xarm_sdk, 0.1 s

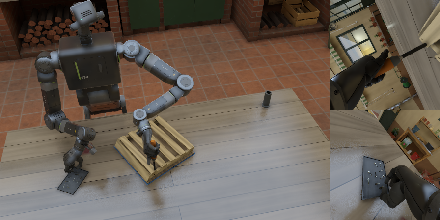R 401 -163 20, 2 -5 -100, 44 -90 6, 3, tips 17 34 106, 18 60 108, 7 44 74, -10 40 66, -21 39 60. L 540 286 194, 58 75 -31, -78 62 6, 0, tips 64 -96 78, 21 -32 78, 6 -29 65, -11 -28 61, -28 -41 71. Base. Camera 1534 163 1415, -72 10 -68, 18 98 -4
right.set_servo_cartesian([401.0, -163.1, 20.2, 176.7, 0.3, 26.0])
right.set_gripper_position(24)
right.move_thumb(17.3, 34.2, 106.1)
right.move_index(18.2, 60.2, 107.9)
right.move_middle(6.6, 43.7, 73.8)
right.move_ring(-9.8, 39.9, 66.1)
right.move_little(-21.1, 38.8, 59.7)
left.set_servo_cartesian([540.4, 286.2, 193.7, 169.6, 71.8, -138.5])
left.set_gripper_position(0)
left.move_thumb(64.5, -96.4, 78.4)
left.move_index(20.7, -32.3, 77.6)
left.move_middle(5.6, -28.6, 64.5)
left.move_ring(-11.3, -28.2, 60.7)
left.move_little(-28.0, -41.1, 70.9)
base.move(0.0, 0.0, 0.0)

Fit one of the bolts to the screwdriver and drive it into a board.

right.set_servo_cartesian([401.2, -163.0, 20.1, 176.7, 0.3, 26.0])
right.set_gripper_position(19)
right.move_thumb(17.3, 34.3, 106.1)
right.move_index(18.0, 59.6, 107.7)
right.move_middle(6.6, 43.9, 73.9)
right.move_ring(-9.8, 39.9, 65.8)
right.move_little(-20.6, 38.9, 59.2)
left.set_servo_cartesian([539.6, 286.4, 187.0, 167.6, 72.0, -140.4])
left.move_thumb(64.3, -95.4, 80.1)
left.move_index(20.9, -31.9, 72.9)
left.move_middle(5.6, -30.7, 58.9)
left.move_ring(-11.7, -30.3, 56.9)
left.move_little(-28.0, -41.5, 69.3)
